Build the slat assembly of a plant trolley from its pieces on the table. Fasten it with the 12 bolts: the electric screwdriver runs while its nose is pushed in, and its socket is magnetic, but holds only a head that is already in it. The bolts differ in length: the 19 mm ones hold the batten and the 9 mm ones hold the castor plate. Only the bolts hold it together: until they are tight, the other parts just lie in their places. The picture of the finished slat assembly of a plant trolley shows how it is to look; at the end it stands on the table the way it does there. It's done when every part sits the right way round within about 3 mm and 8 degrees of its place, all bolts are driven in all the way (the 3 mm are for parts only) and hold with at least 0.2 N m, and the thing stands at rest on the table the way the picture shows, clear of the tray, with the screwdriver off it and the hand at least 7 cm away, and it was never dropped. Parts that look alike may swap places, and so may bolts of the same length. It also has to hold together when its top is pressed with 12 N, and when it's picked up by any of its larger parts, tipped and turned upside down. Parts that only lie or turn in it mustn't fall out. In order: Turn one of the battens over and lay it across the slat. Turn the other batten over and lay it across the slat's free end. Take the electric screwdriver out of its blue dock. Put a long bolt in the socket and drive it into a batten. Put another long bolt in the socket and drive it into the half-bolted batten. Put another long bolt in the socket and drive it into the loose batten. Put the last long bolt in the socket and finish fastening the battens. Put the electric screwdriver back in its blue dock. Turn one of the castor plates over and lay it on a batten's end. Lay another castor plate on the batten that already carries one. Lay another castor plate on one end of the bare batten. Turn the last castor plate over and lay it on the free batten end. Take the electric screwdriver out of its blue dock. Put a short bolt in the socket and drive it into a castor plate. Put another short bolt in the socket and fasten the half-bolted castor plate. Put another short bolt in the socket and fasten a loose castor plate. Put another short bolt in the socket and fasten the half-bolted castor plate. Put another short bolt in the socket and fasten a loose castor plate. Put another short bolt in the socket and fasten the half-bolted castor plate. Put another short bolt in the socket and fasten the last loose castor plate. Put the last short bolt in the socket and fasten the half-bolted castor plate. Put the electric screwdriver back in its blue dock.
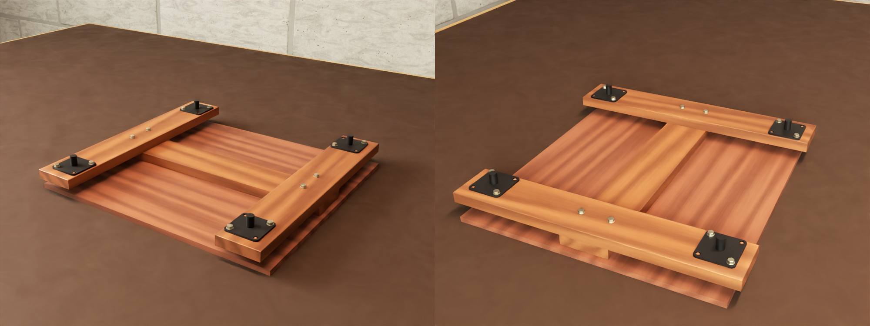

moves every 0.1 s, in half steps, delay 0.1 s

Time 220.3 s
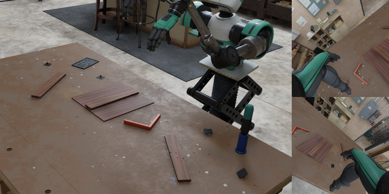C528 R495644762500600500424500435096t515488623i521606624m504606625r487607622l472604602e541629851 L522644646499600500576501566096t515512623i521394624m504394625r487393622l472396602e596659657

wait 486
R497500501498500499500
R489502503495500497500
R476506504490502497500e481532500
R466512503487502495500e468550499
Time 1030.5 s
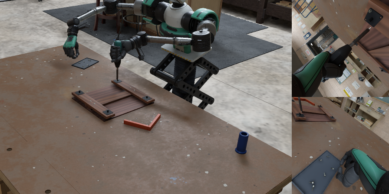C528 R407730802524597494471501404000t517536606i518558608m507543574r490540566l478539560e452671893 L470690712478510403595478476000t537435602i520464572m506466572r491471570l479473568e578663718

R502516501
R502504501 Lm499490480
hold
hold
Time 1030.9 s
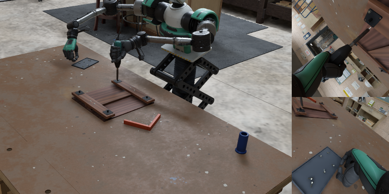C528 R406734803523597495472501404000t517536606i518558608m507543574r490540566l478539560e452672893 L470690712478510403595478476000t537435602i520464572m505466572r491471570l479473568e578663718

hold
hold
hold
hold
hold
hold
hold
Lm500490480
hold
Ll498487478
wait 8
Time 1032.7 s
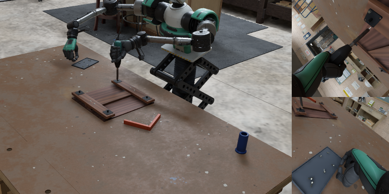C528 R406734803523597495472501404000t517536606i518558608m507543574r490540566l478539560e452672893 L470690712478510403595478476000t537435602i520464572m505466572r491471570l479472568e578663718

hold
hold
L500502500
L498506499
L498508499
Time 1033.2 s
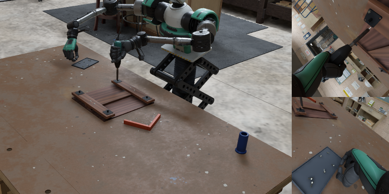C528 R406734803523597495472501404000t517536606i518558608m507543574r490540566l478539560e452672893 L470690712478510403595478476000t537435602i520464572m505466572r491471570l479472568e578663718

L500504500
hold
hold
L500498500l499487477
hold
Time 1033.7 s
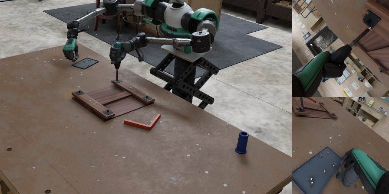C528 R406734803523597495472501404000t517536606i518558608m507543574r490540566l478539560e452672893 L470692711478510403595478476000t537435602i520464572m505466572r491471570l479472568e578664718

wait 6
L503498502l498487478
hold
hold
hold
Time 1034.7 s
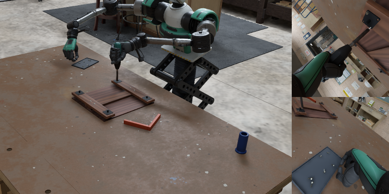C528 R406734803523597495472501404000t517536606i518558608m507543574r490540566l478539560e452672893 L470692711478510403595478476000t537435602i520464572m505466572r491471570l479472568e578664718

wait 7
L502500501
L502502501
L502502501
hold
hold
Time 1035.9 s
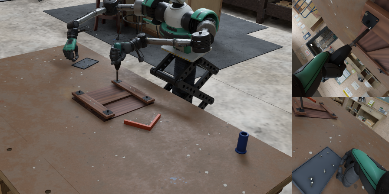C528 R406734803523597495472501404000t517536606i518558608m507543574r490540566l478539560e452672893 L470693711478510403595478476000t537435602i520464572m505466572r491471570l479472568e578664718

hold
hold
hold
hold
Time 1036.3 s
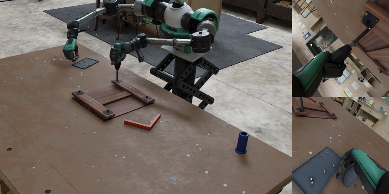C528 R406734803523597495472501404000t517536606i518558608m507543574r490540566l478539560e452672893 L470693711478510403595478476000t537435602i520464572m505466572r491471570l479472568e578664718

hold
hold
hold
hold
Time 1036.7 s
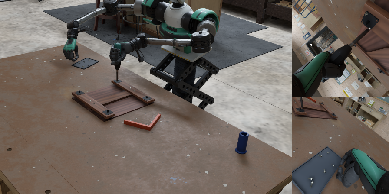C528 R406734803523597495472501404000t517536606i518558608m507543574r490540566l478539560e452672893 L470693711478510403595478476000t537435602i520464572m505466572r491471570l479472568e578664718

hold
hold
hold
hold
